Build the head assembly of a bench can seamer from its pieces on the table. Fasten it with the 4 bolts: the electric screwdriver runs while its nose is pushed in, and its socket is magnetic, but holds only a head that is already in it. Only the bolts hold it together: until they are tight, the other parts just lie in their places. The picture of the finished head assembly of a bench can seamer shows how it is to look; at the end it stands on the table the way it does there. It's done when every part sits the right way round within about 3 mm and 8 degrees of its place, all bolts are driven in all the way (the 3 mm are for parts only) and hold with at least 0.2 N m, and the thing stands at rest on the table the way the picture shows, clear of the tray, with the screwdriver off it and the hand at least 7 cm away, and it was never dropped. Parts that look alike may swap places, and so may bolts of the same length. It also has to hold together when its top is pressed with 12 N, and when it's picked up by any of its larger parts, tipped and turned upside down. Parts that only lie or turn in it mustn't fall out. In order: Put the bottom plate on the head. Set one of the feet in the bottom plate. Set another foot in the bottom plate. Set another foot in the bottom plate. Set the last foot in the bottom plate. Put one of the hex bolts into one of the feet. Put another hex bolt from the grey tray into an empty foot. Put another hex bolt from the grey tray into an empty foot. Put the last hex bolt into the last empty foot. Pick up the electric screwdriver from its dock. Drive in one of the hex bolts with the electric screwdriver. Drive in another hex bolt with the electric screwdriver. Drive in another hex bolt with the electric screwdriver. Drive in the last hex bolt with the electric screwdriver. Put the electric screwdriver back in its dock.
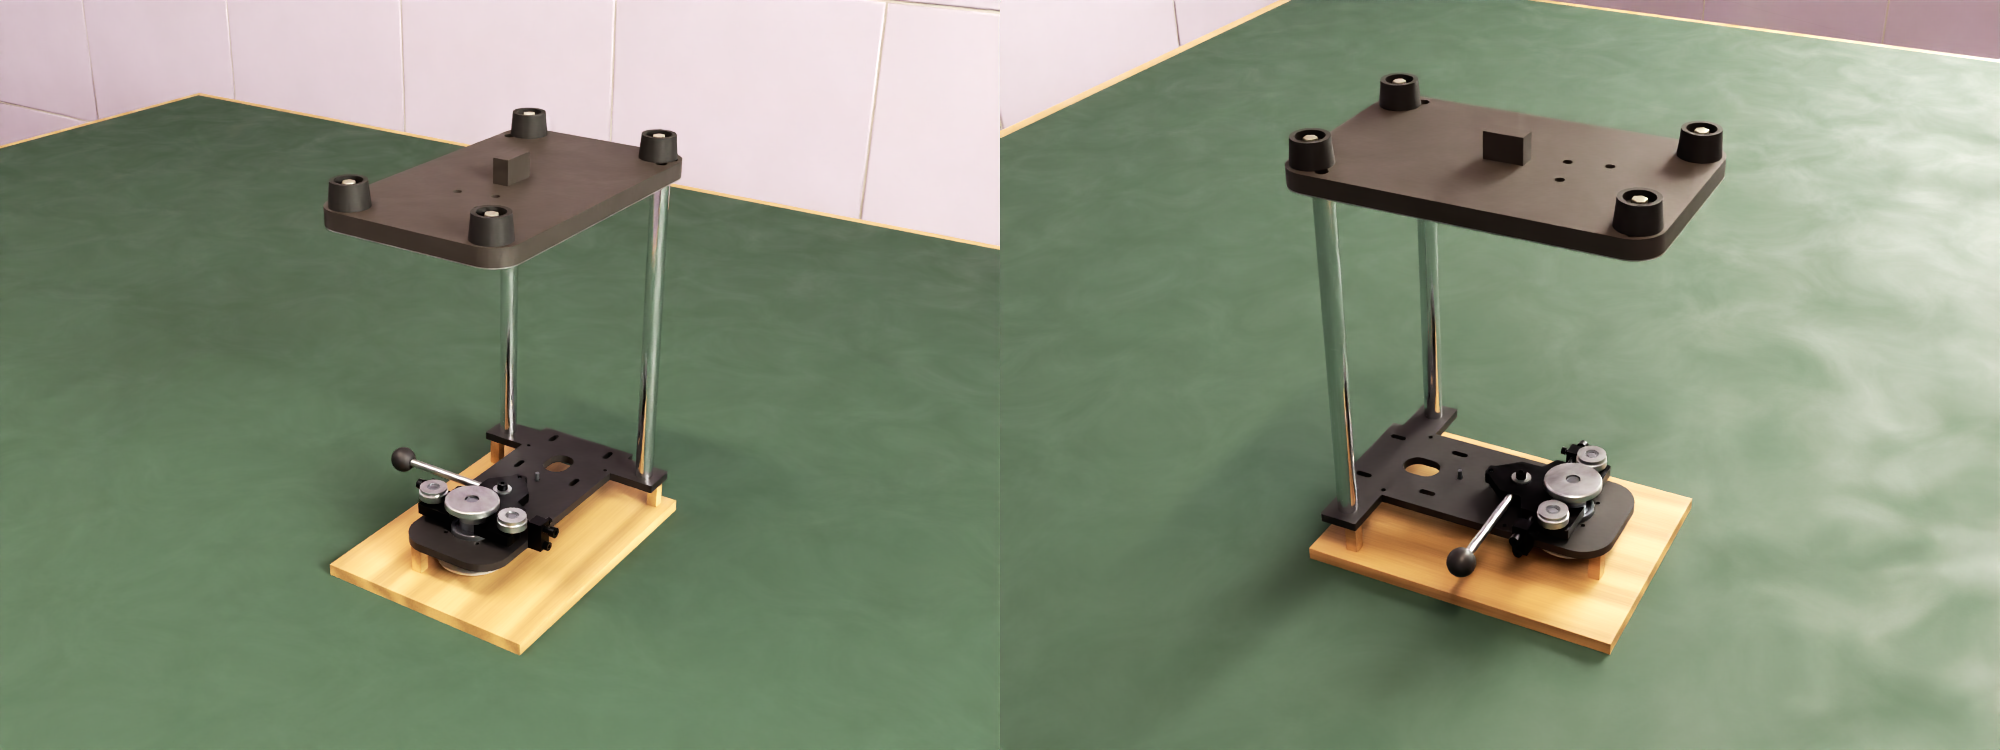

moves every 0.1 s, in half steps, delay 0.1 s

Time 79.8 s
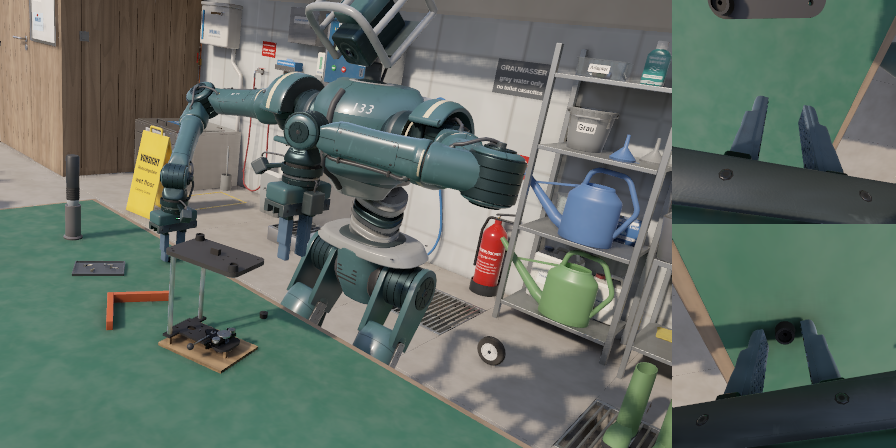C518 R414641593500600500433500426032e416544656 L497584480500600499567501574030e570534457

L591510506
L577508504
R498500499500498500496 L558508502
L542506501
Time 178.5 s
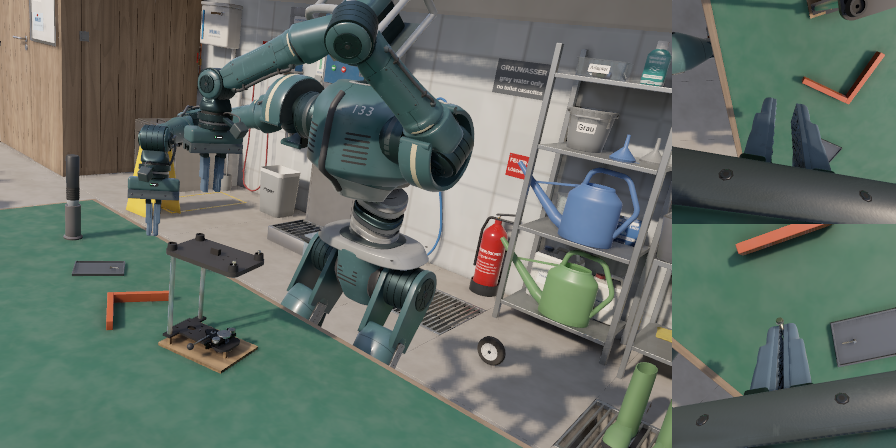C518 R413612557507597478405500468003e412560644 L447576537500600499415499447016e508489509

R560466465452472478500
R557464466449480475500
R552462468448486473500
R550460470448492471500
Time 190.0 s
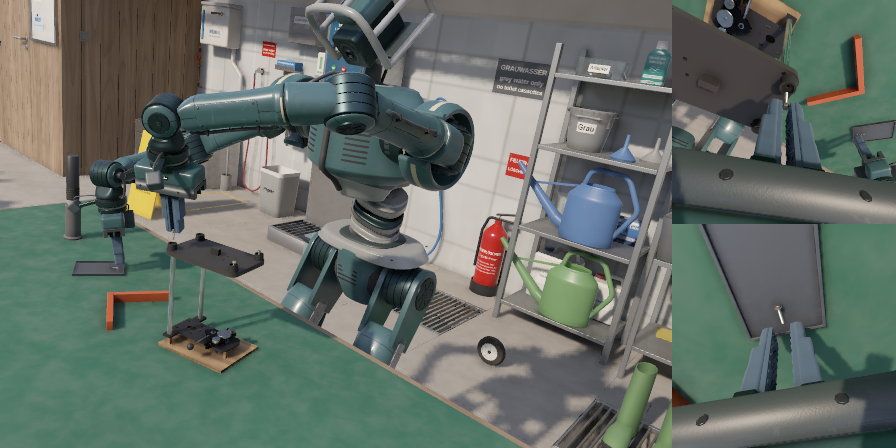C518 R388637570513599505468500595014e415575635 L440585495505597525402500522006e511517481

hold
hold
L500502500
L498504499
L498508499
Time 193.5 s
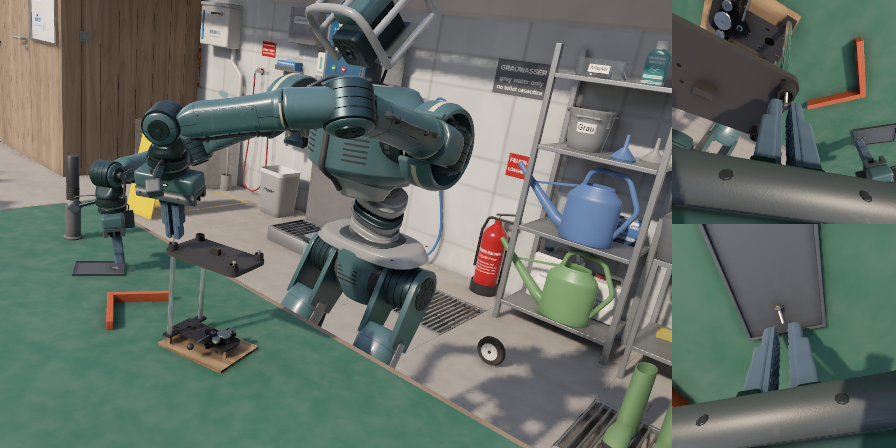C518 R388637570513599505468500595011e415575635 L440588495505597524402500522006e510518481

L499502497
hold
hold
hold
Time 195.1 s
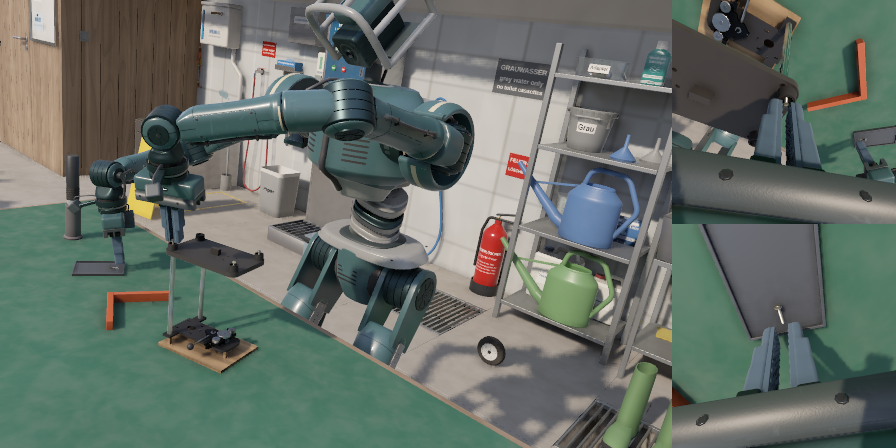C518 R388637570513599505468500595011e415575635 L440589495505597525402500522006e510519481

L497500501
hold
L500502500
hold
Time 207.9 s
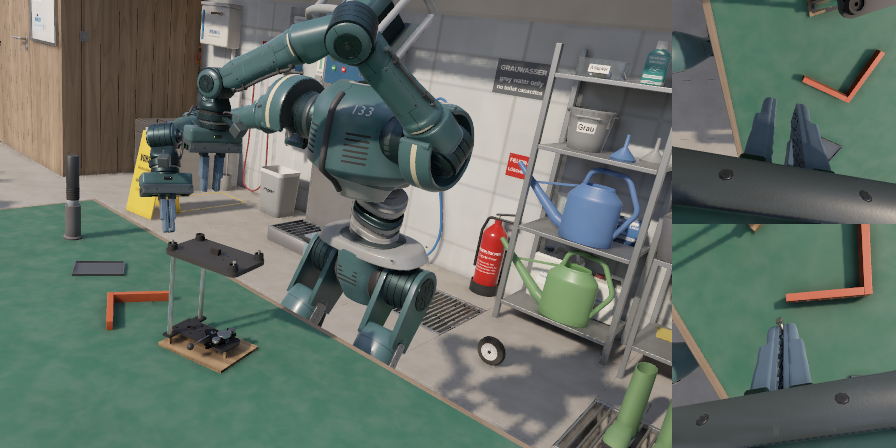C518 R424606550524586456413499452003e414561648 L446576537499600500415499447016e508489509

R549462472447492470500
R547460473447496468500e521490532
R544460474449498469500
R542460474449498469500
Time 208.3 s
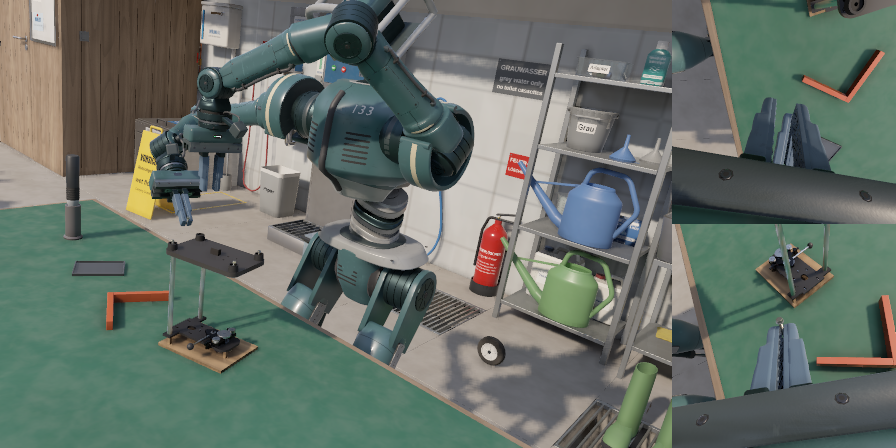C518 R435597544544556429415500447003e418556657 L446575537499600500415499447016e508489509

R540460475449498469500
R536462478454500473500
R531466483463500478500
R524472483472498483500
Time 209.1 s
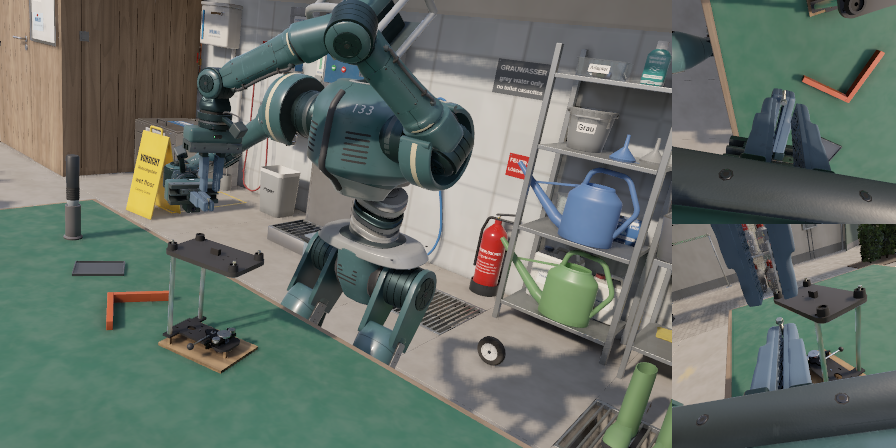C518 R447584536553502415415500447003e431579657 L446576537499600500415499447016e508489509

R504492493496500499500
hold
hold
R500500500
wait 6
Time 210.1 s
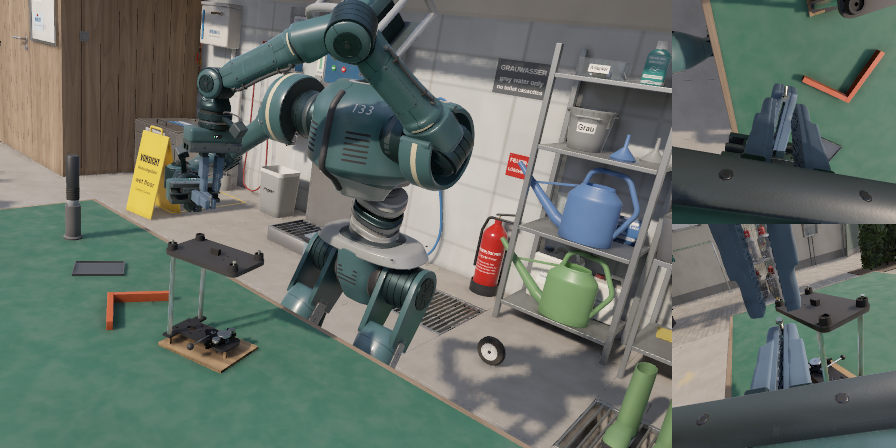C518 R448583535554500416416499446003e432581655 L446576537499600500415499447016e508489509

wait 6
L500506500
L500512500
L502514501
L500510500
L500508500
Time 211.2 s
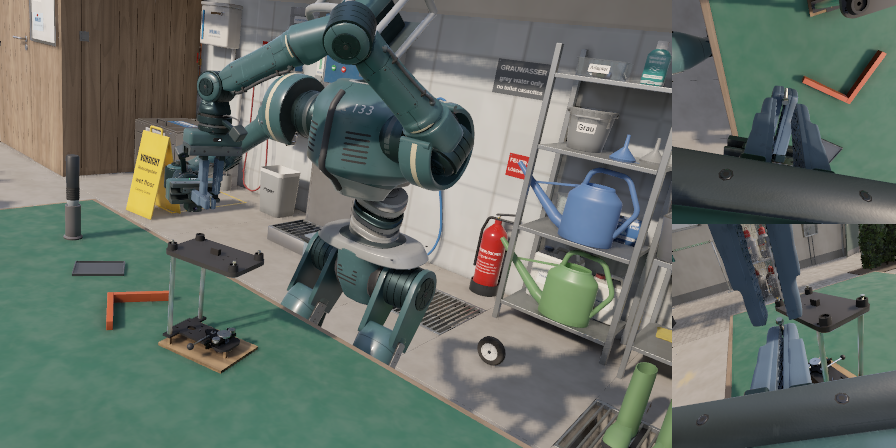C518 R448583535553500416416499447003e432581655 L446578537499600500415499447016e508489509

L500508500
L502506501
L502504501
hold
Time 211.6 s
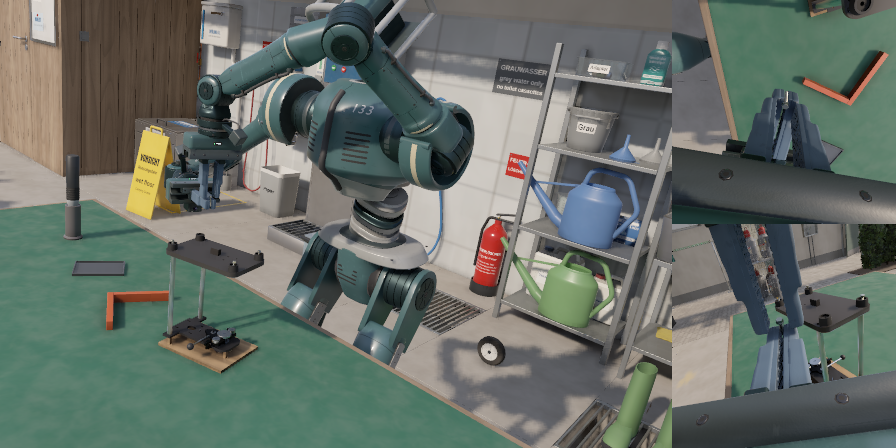C518 R448583535554500416416499446003e432581655 L447579537499600500415499447016e507490509

L500502500
hold
hold
hold
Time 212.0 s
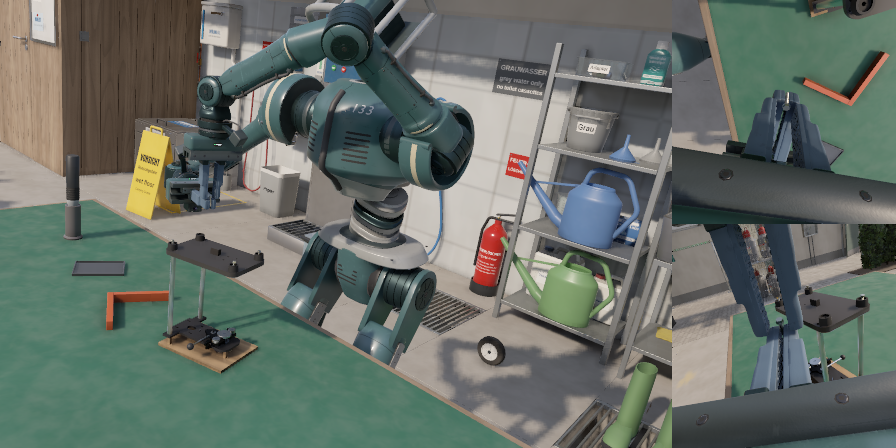C518 R448583535554500416416499446003e432581655 L447580537499600500415499447016e507490509

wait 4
L500500500500498500484
hold
hold
hold
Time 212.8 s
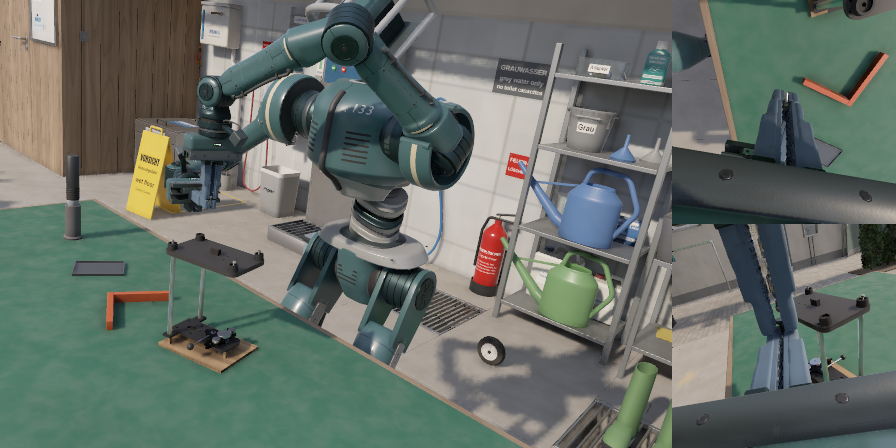C518 R448583535554500416416499446003e432581655 L447580537499600500416499446006e507490509

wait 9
R500500500500500500515
R500500500500500500510
R497500503500500500540
R488502517502500501540
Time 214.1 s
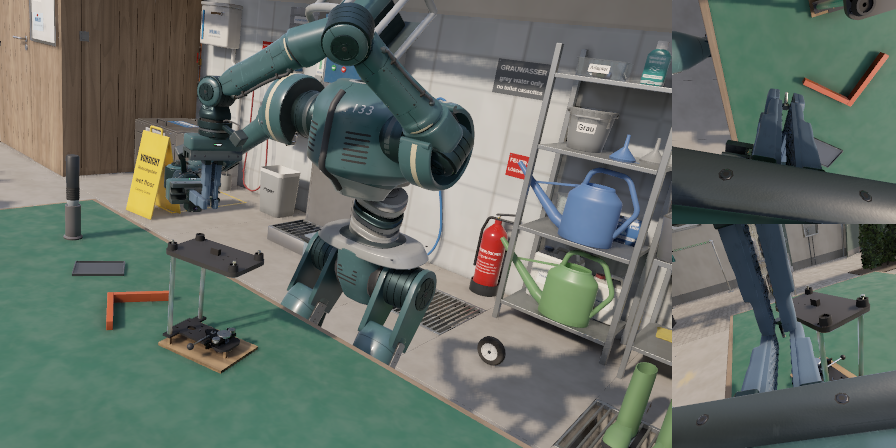C518 R448583535554500416416499446013e432581655 L447580537499600500416499446006e507490509

R474504536508500502540 L498498499500502500500
R454502552515502507539 L500492500
R434500563519504512500 L500484500500504500500
R422496565524504516500 L499476496502508501500
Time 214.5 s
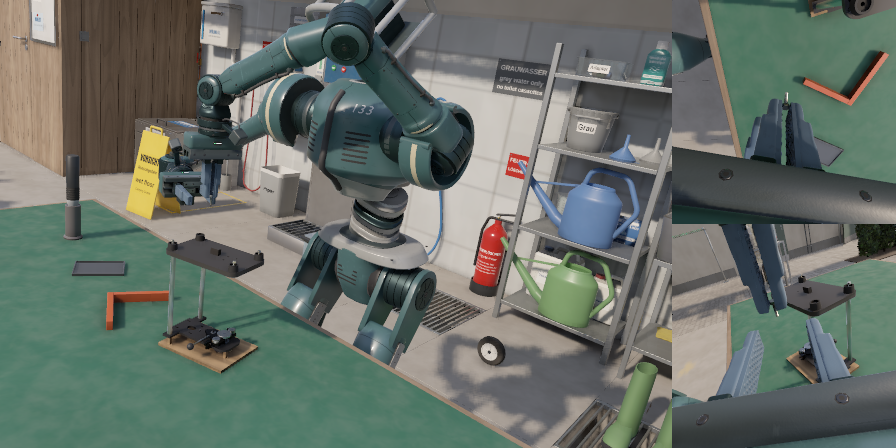C518 R440583544552508415415500447046e431573661 L447578537499600500415499447006e507490509

R417492564530504518500 L500472487506516502500
R413494560534506519500 L502482469510528503500
R411498560534506517500 L503496453513540506500
R411498562534506517500 L504508442515546505500
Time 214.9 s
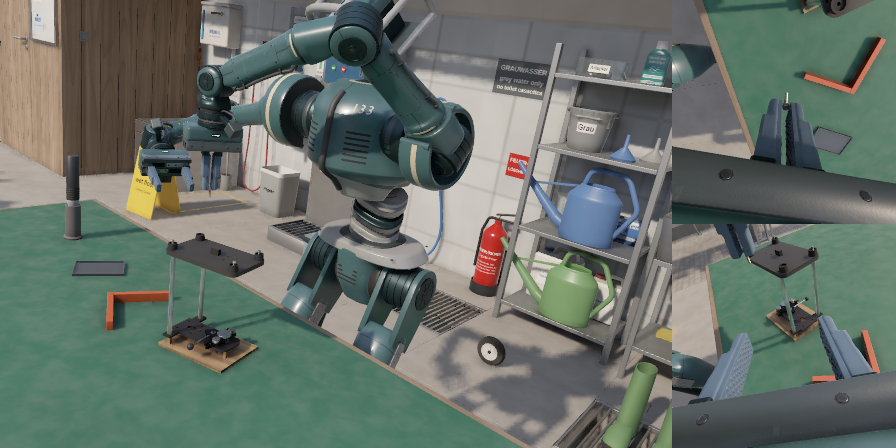C518 R422582557546534418413499451062e429556669 L447574532498600505408500462006e510490504

R411496562534506517500 L504514436516550503500
R411494562536508518500 L506518437514550502500
R413494562536508518500 L506518441514546502500
R412492564536506518500 L505516451513538500500
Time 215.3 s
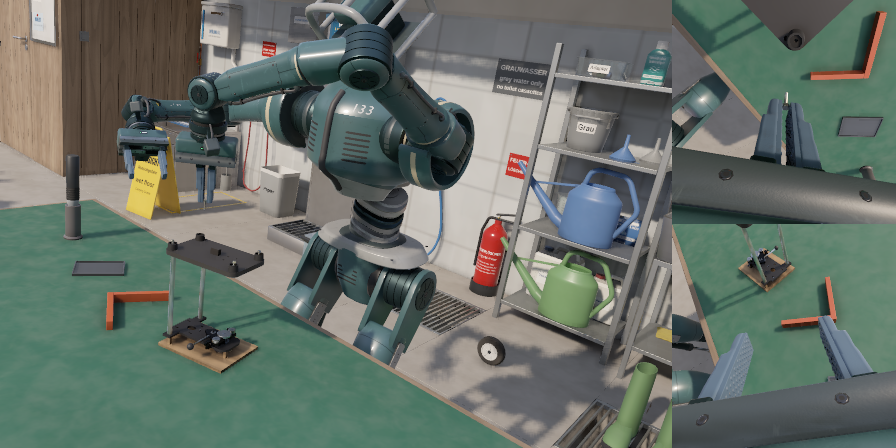C518 R403581570536559428411499455062e429552669 L448577519500598517400500497006e515498488

R408490563537506516500 L503518463509530499500
R406492564537508516500 L503520478506522500500
R407492567537508516500 L502518486504514499500
R409492567537506516500 L500516494503508499500
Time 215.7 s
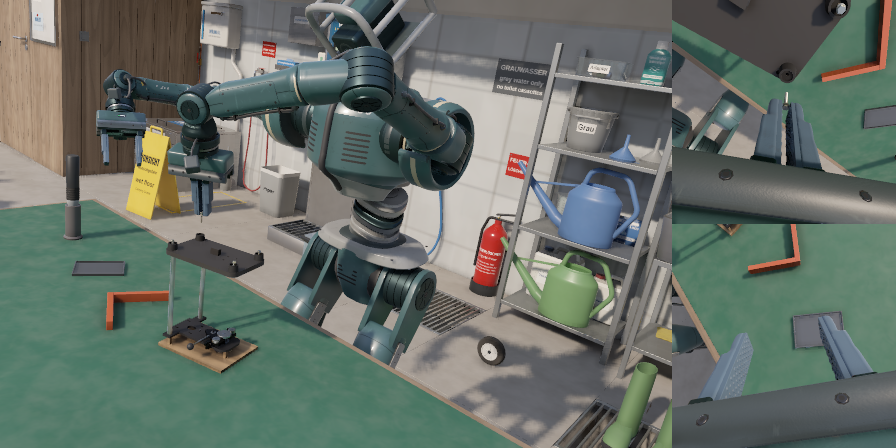C518 R383579583524580445409500459062e424545666 L449581512504597524402500518006e516507481

R410492566539506515500 L498514499500504500500
R410492566539508515500 L499512502500504500500
R412490566537508514500 L500508500
R409490567537508514500e470456455 L500504500
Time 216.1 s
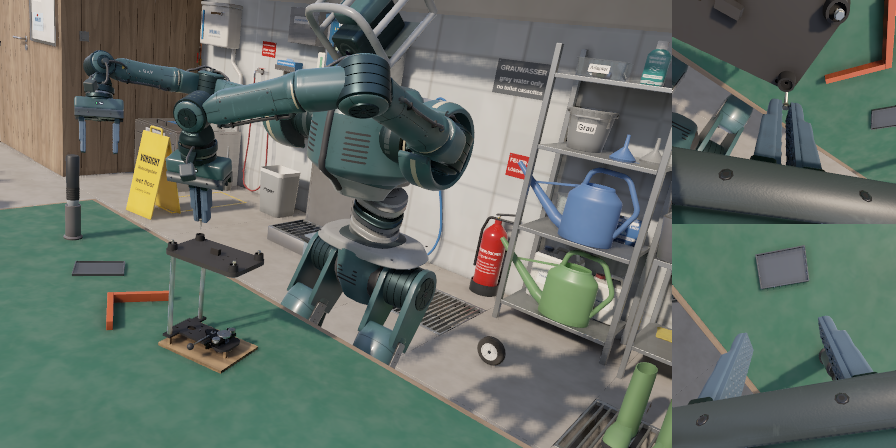C518 R364577597513594468407500464062e418535659 L449584512505597524402500522006e515509480

R412494566537506514500
R423502557534506511500
R437506545528506511500
R459516531520504509500
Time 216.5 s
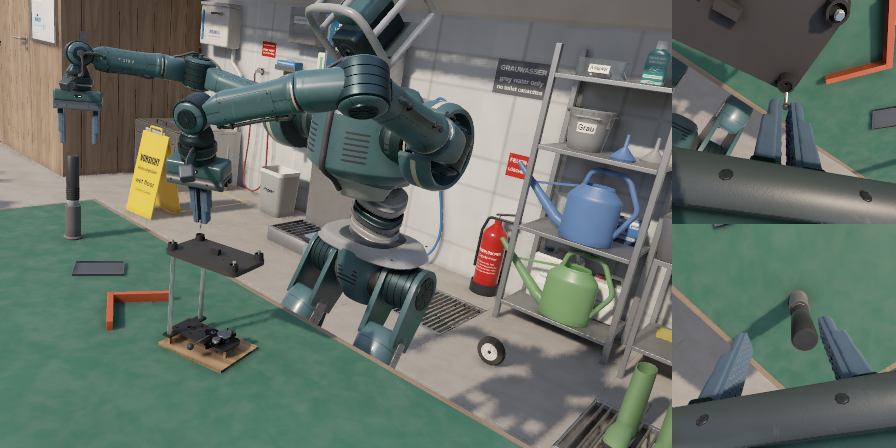C518 R346576609504600492405501468062e412526649 L448584512505597524402500522006e515510480

R479524519513502504500
R491522510
R499518504504500501500
hold
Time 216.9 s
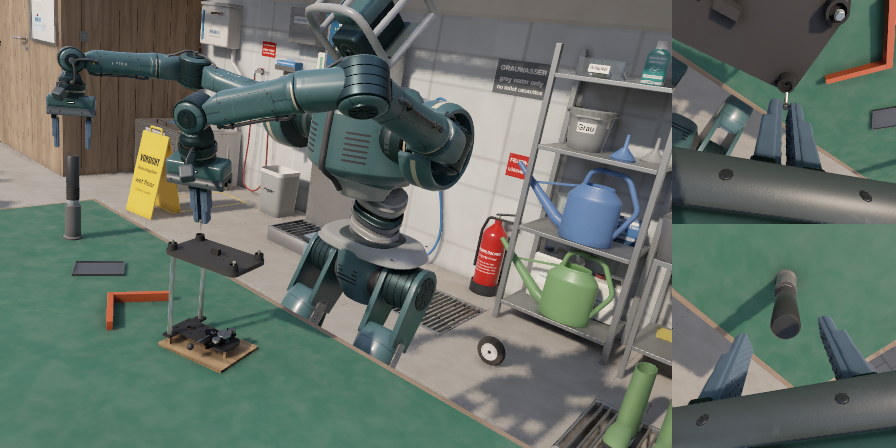C518 R342581612501600500405501469062e410524644 L448584512505597524402500522006e515510480

hold
hold
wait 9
L500504500
L501508498
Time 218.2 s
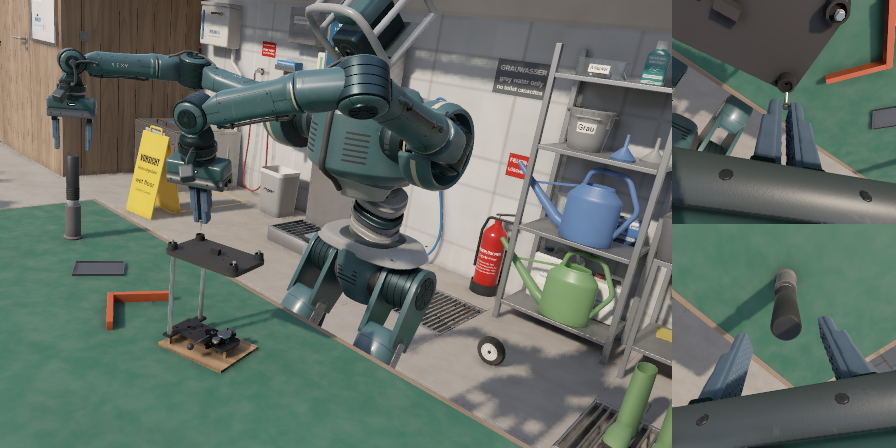C518 R342581613500600500405500469062e410524644 L448584512505597524402500522006e515510480

L501510498
L501510498
L502508501
L502508501
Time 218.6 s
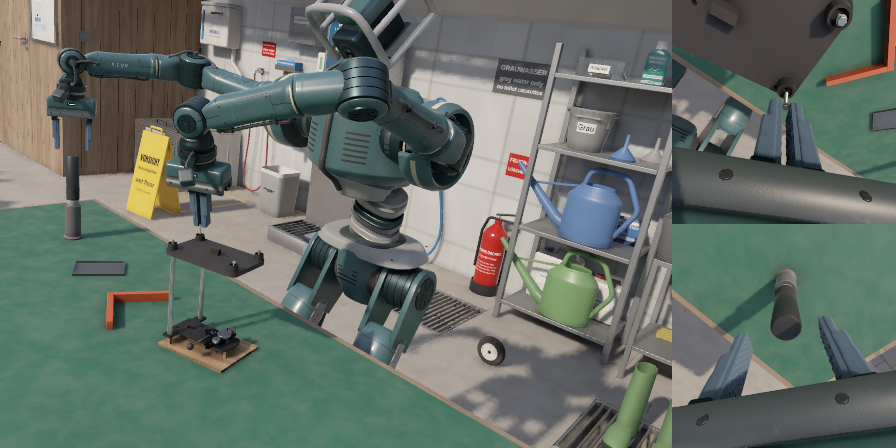C518 R342581613500600500405500469062e410524644 L449586511505597524402500522006e515511480

hold
L501502498
L501502498
hold
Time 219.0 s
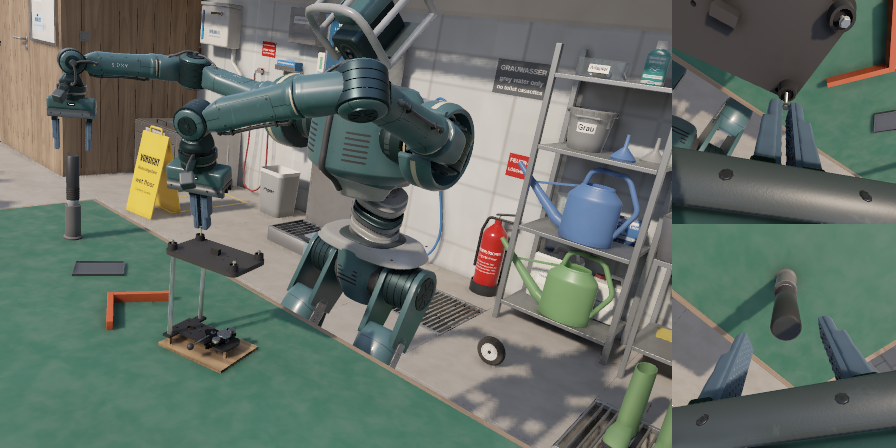C518 R342581613500600500405500469062e410524644 L449587511505597524402500522006e515511480

L500502500
L498502499
hold
L500504500
hold
R500500500 L501500503
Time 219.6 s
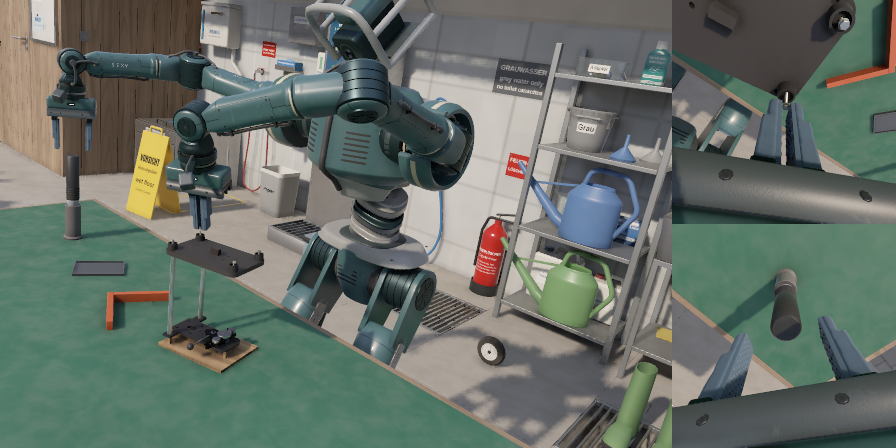C518 R342582612500600500405500469062e410524644 L449588511505597524402500522006e515511480

hold
L497500501
L496500501
L496500501
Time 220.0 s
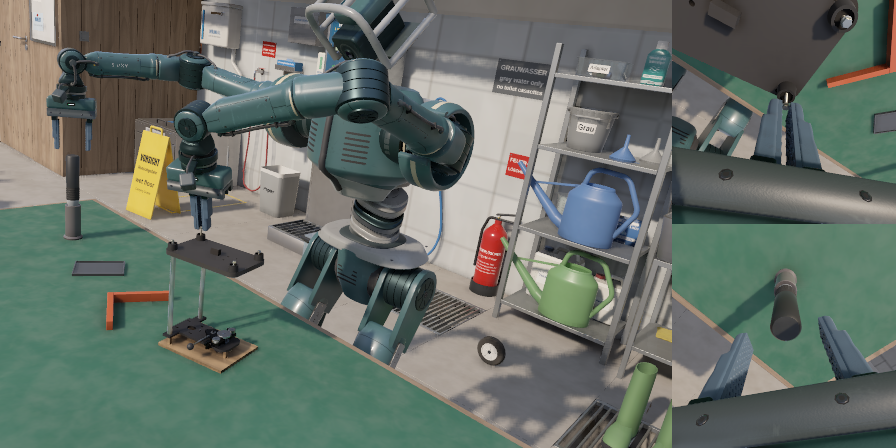C518 R342582612500600500405500469062e410524644 L449588512505597524402500522006e515511480

L498500499
L499500497
L499500496
L502500494
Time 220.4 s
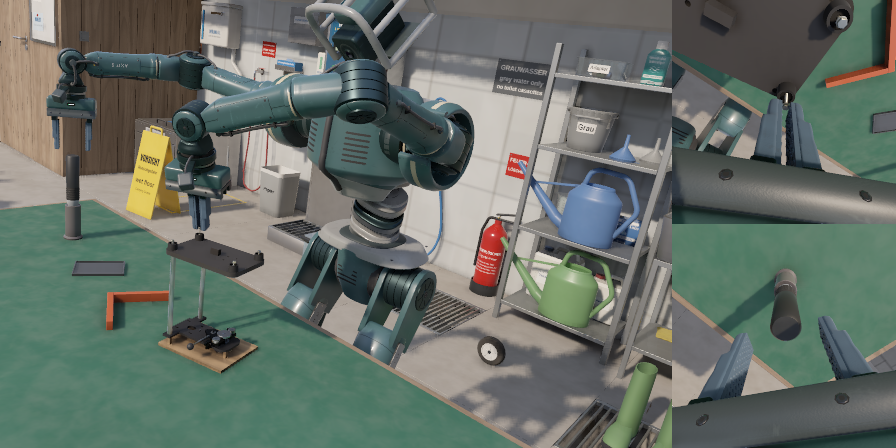C518 R342582612500600500405500469062e410524644 L448588511505597524402500522006e514512480

L503500497
L504500499
L504500501
L503500503
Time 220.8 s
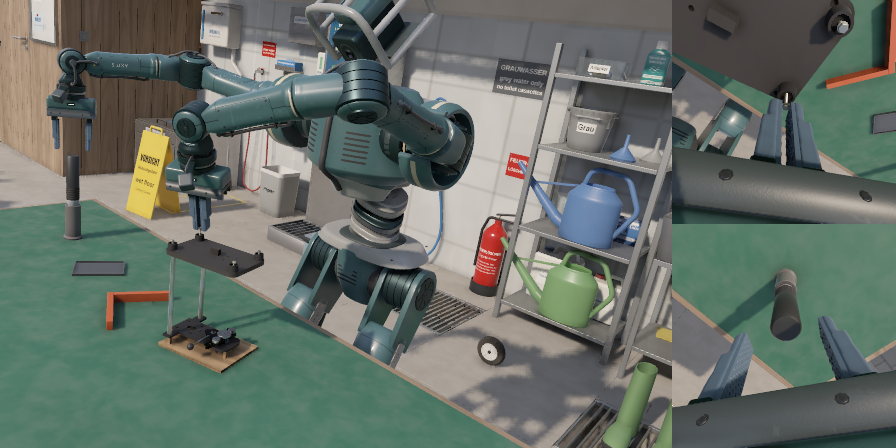C518 R342582612500600500405500469062e410524644 L449588511505597524402500522006e515512480

hold
L499498504
L497498503
L497500501
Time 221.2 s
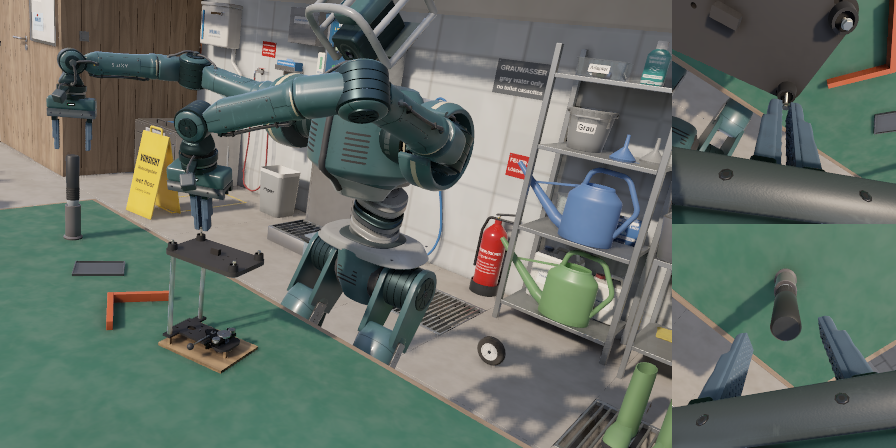C518 R342582612500600500405500469062e410524644 L449588511505597524402500522006e515511480

L498502499
L501502498
L501502498
hold
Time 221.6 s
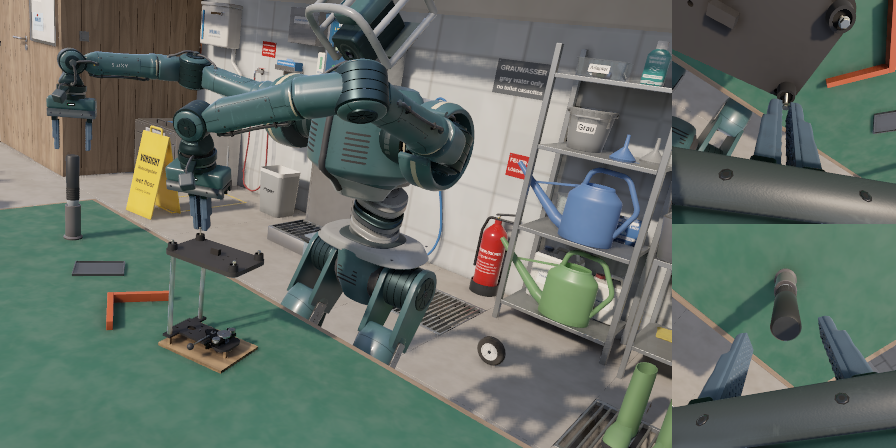C518 R342582612500600500405500469062e410524644 L449588511505597524402500522006e515511480

hold
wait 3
L499502502
L499506504502500501500
L497508501
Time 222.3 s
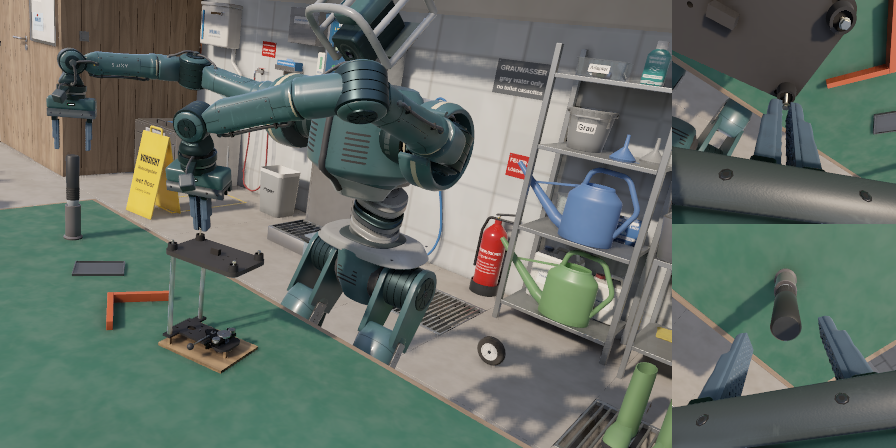C518 R342582612500600500405500469062e410524644 L449588511505597524402500522006e515512480

L498506499
L501504498
L503502499
L502502501
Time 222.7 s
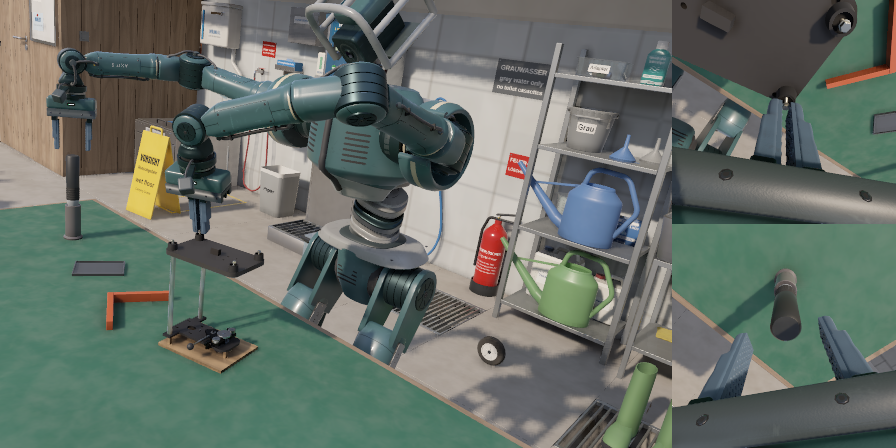C518 R342582612500600500405500469062e410524644 L448589511505597525402499522006e515513480

L501502503
L499502502
L497502501
hold
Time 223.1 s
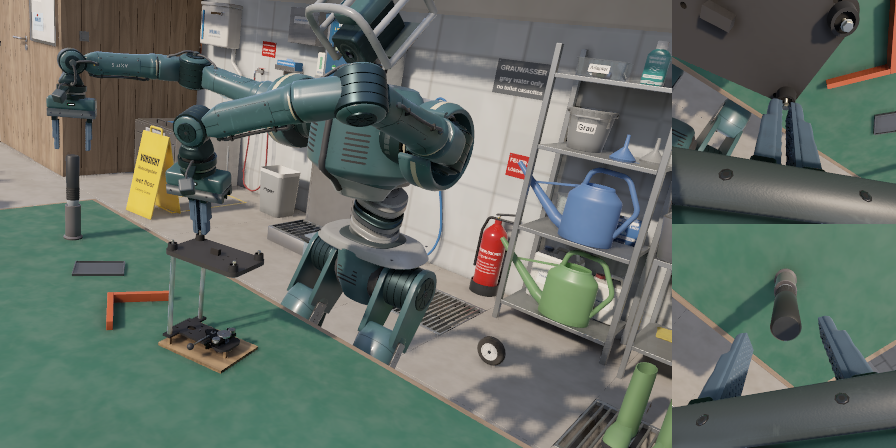C518 R342582612500600500405500469062e410524644 L448590512505597525402499522006e515513479

L500502500
hold
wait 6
L500502500500500500515
L500502500500500500510
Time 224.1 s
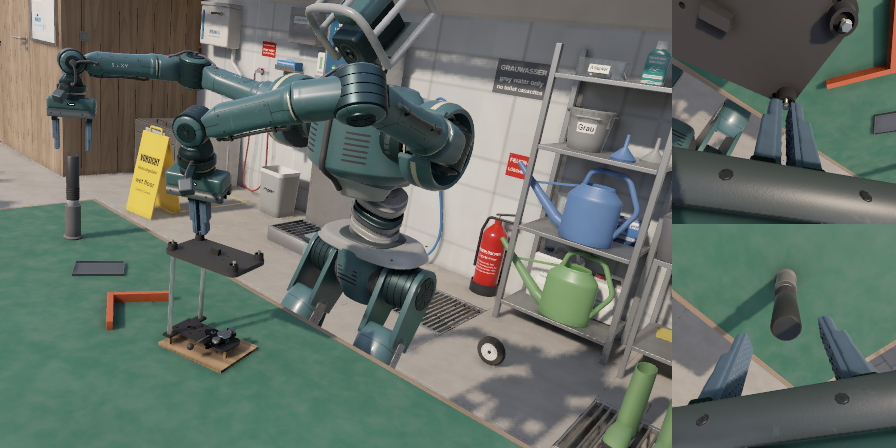C518 R342582612500600500405500469062e410524644 L448590512505597525402499522008e514513480

hold
hold
hold
hold
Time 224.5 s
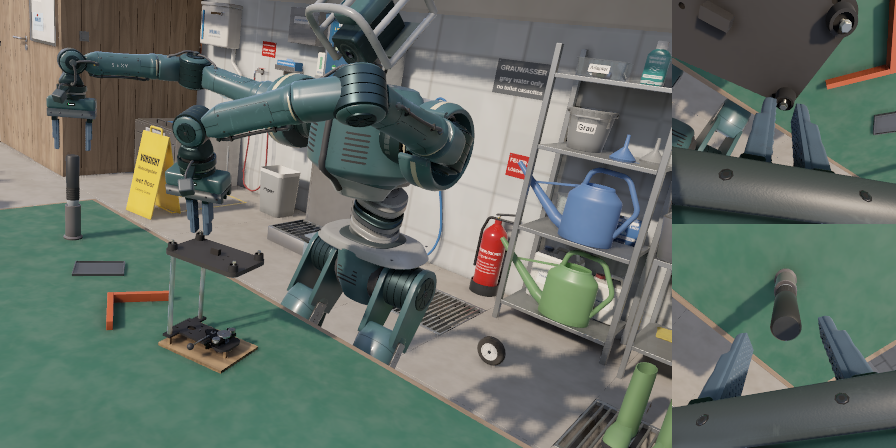C518 R342582612500600500405500469062e410524644 L448590512505597525402499522016e514513480

hold
hold
hold
hold
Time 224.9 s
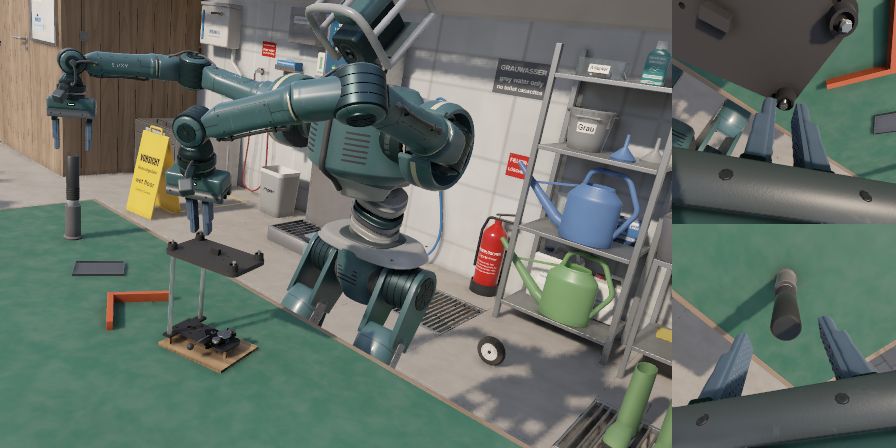C518 R342582612500600500405500469062e410524644 L448590512505597525402499522016e514513480

hold
hold
hold
hold
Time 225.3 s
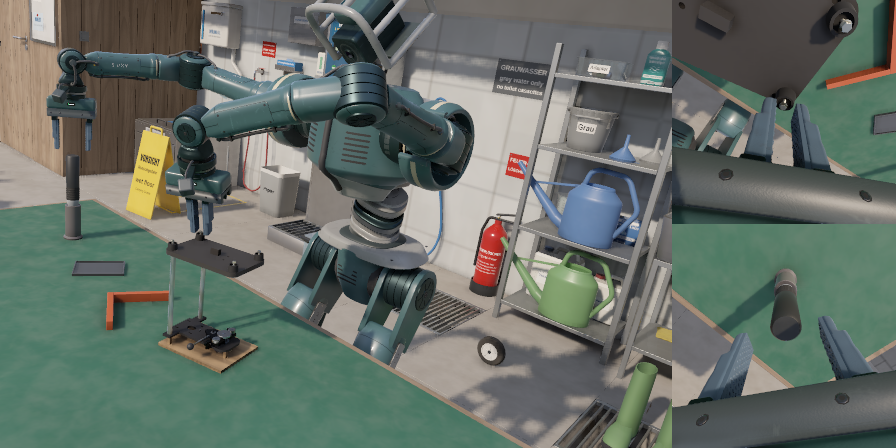C518 R342582612500600500405500469062e410524644 L448590512505597525402499522016e514513480

hold
hold
hold
hold
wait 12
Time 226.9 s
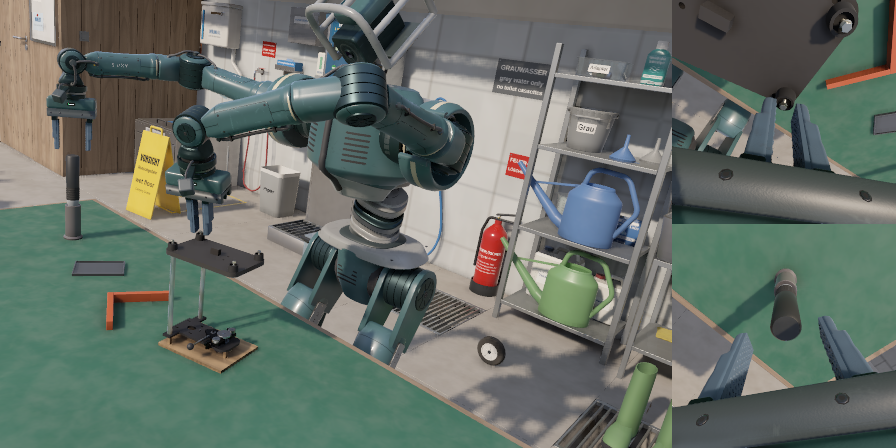C518 R342582612500600500405500469062e410524644 L448590512505597525402499522016e514513480

hold
hold
hold
hold
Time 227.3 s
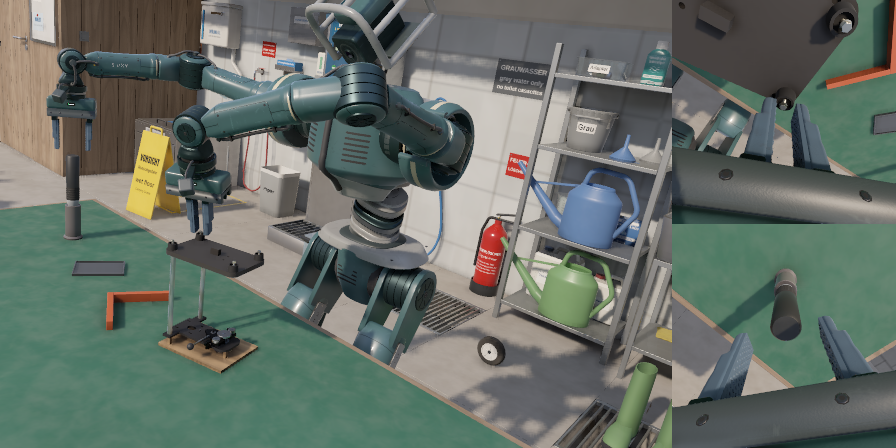C518 R342582612500600500405500469062e410524644 L448590512505597525402499522016e514513480

hold
hold
hold
hold
hold
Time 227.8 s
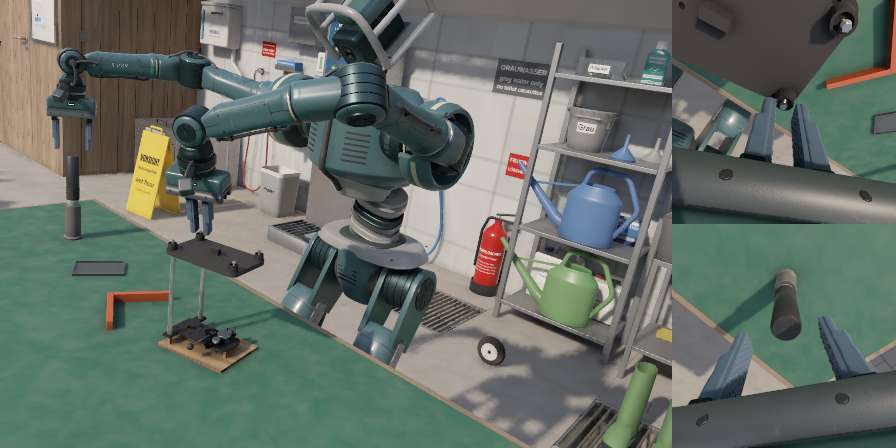C518 R342582612500600500405500469062e410524644 L448590512505597525402499522016e514513480

hold
hold
R500506500499500502494 L501490498500502500514
R499516502 L499468491498504499500
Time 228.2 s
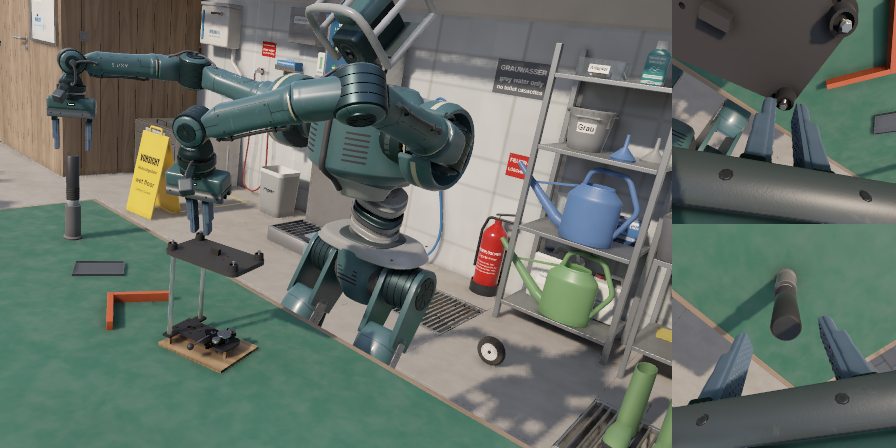C518 R342582612500600500405500469062e410524644 L448590512505597525402499522016e514513480

R498528506e501498498 L515456480497514501500
R496542505 L550460470495530503500e542468480
R497550503 L580474461493542502500
R499558502e495502490 L595490459491546503500
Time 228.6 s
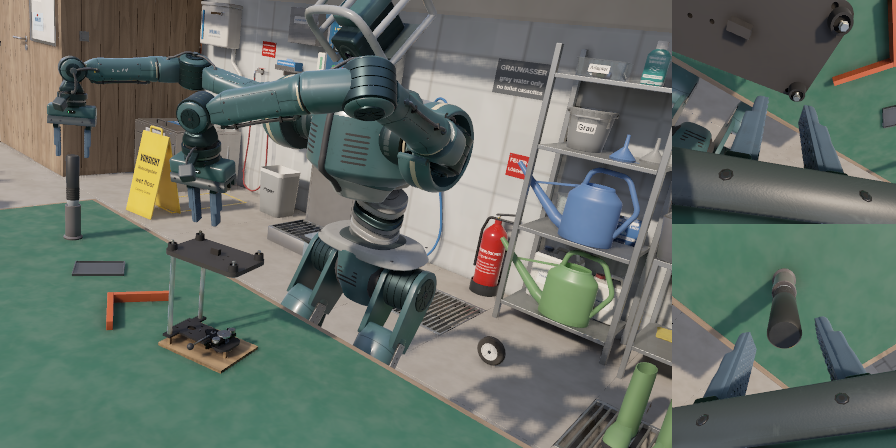C518 R342588613500600500405500469056e410525644 L453583508507597522406500533030e519509478

R499556502 L601504461492548504500
R500542500e495500488 L603506462492548504500
R500532500 L603508462492548506500e588488467
R500524500 L602508463494548506500
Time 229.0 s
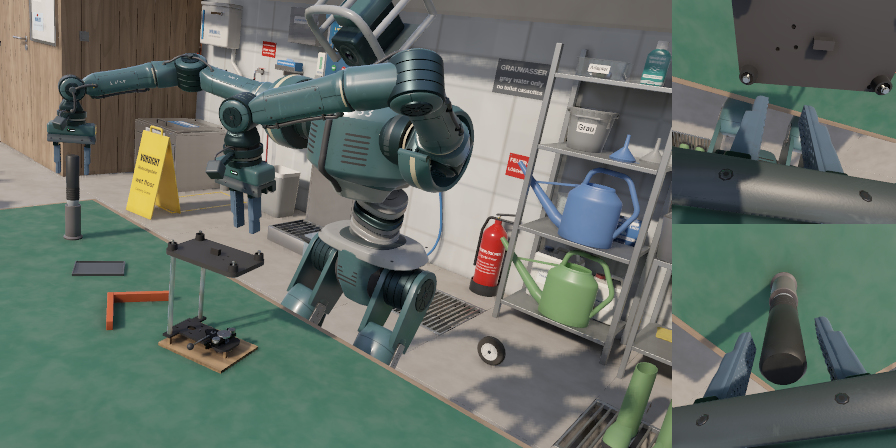C518 R342599614500600500405500469056e409525642 L474582499510599513423500564030e537505470

R502518501 L600508463494548506500
R502514501 L600512463494546506500
R500510500 L601510461496546507500
R498508499e498496493 L601512461498546508500e625528492
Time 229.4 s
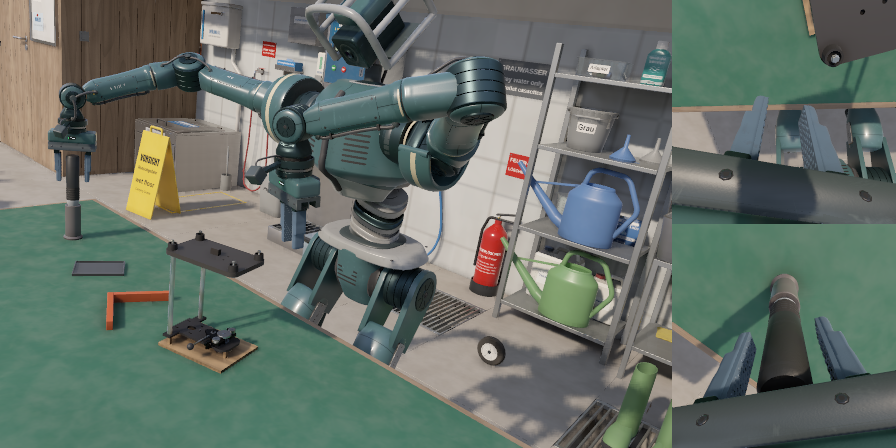C518 R342603614500600500405500469056e408525641 L496584492508600504450500587030e559505464

R501504498500500500460 L593512465498544506500
R500502500500500500460 L579510469498540506500e609552506
R500502500500500500460 L563508474498530506500
R500500500500500500460 L547506479499522504500
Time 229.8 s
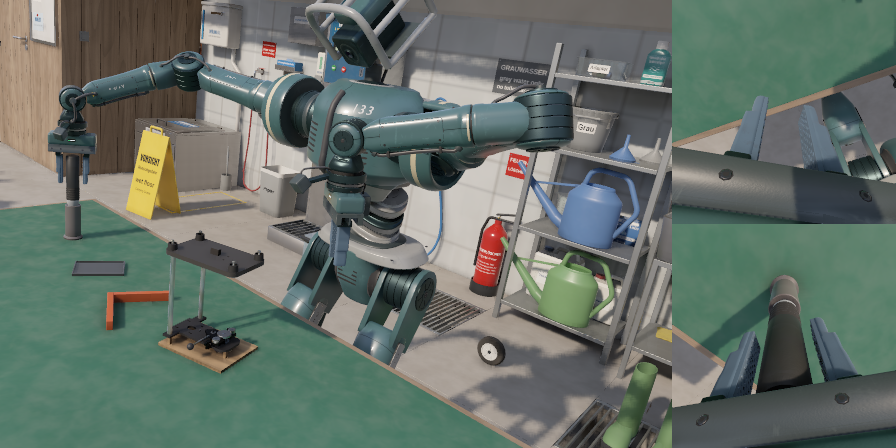C518 R342604613500600500405500469044e408525640 L516586485503600501481500598030e586514464

R500500500500500500466 L532504485497516501500
L522502490498512499500
L514500494500506500500
L508500496
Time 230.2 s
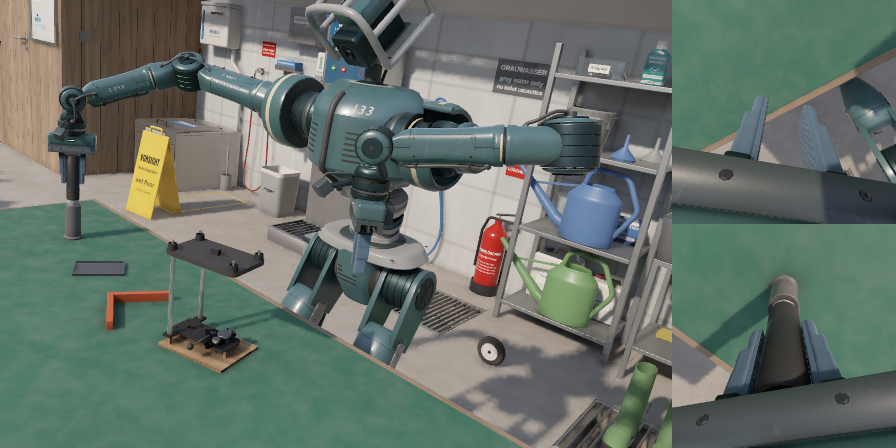C518 R342604613499600500405499469033e408525640 L524587481500600499495501600030e597521467

L503500499500500500500
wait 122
R500500500
R500494500
R499484502
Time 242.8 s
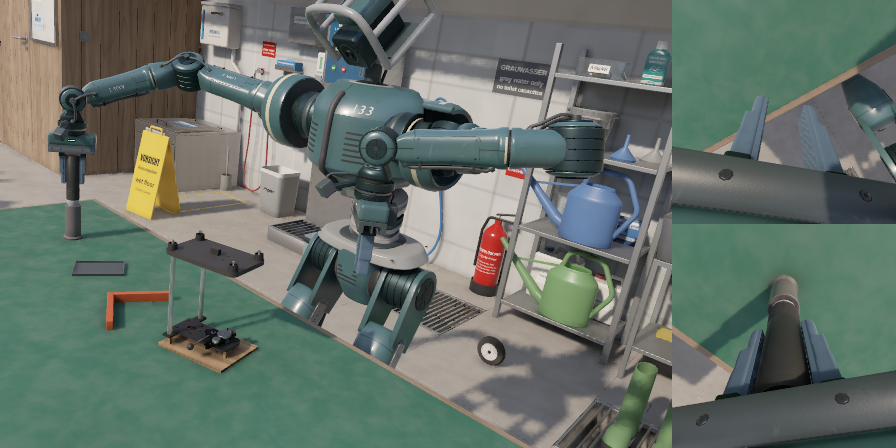C518 R342604613499600500405499469033e408525640 L525587481500600500496500600030e599521467

R499470502
R500456500
R501438498
R501420498
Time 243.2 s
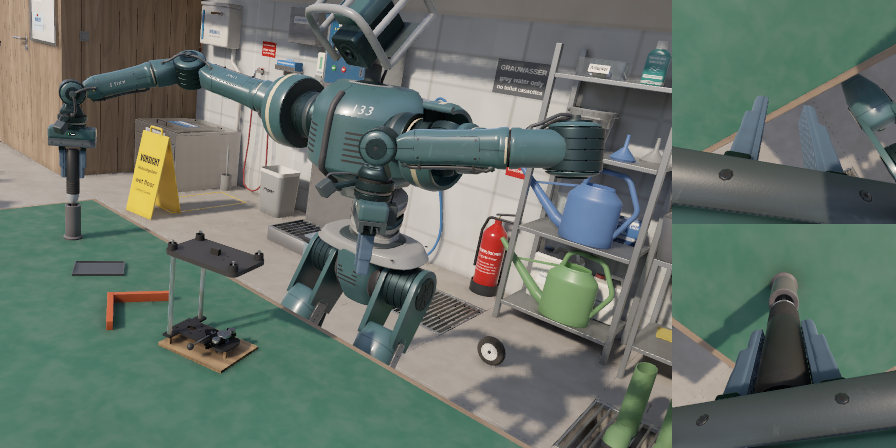C518 R341599614500600500405500469033e409523641 L525587481500600500496500600030e599521467

R499406497
R499400497
R501402498
R502406501
